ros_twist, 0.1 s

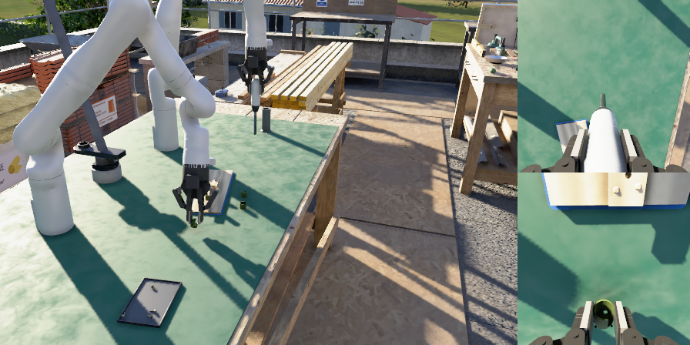R 442 -207 46, 8 -32 -94, 97 23 0, 19. L 449 311 291, 0 0 -100, 100 9 0, 32. Camera 958 -1223 702, -28 86 -42, 95 31 1

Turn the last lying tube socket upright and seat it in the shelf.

right_twist: {linear: {x: 0.002, y: -0.016, z: 0.001}, angular: {x: 0.85, y: 0.18, z: 0.01}}
right_gripper: {position: 0.000}
left_twist: {linear: {x: -0.001, y: 0.004, z: 0.001}, angular: {x: 0.00, y: 0.00, z: 0.00}}
left_gripper: {position: 0.000}
